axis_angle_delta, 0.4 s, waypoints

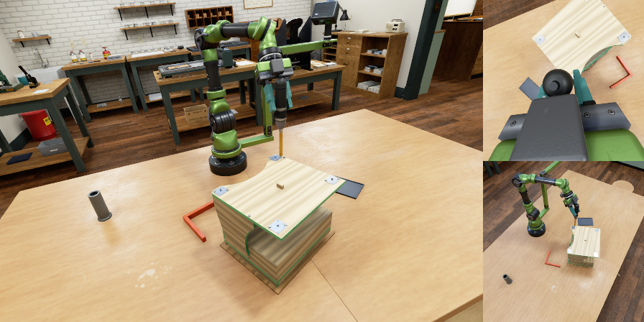R 352 81 1121, 53 -6 -84, -13 -99 -1, 36. Camera 957 -238 1350, -83 26 -50, 35 93 -9

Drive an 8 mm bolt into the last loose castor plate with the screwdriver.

position: -0.1 0.1 0.1; rotation: -0.56 0.83 -0.03 0.9; gripper: 2.6
